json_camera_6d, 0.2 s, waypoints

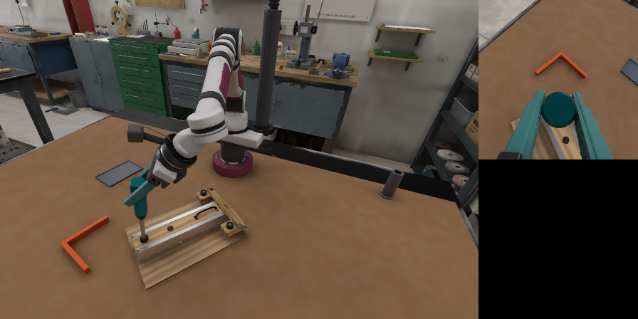R -227 71 523, -72 53 46, -3 -68 73, 34. Camera 599, 4 -83 -55
{"arm": {"position": [-0.227, 0.071, 0.523], "rotation": [-0.698, -0.509, -0.505, -0.034, -0.680, 0.733], "gripper": 0.034}}

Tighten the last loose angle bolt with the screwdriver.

{"arm": {"position": [-0.227, 0.070, 0.523], "rotation": [-0.696, -0.510, -0.505, -0.034, -0.680, 0.733], "gripper": 0.025}}
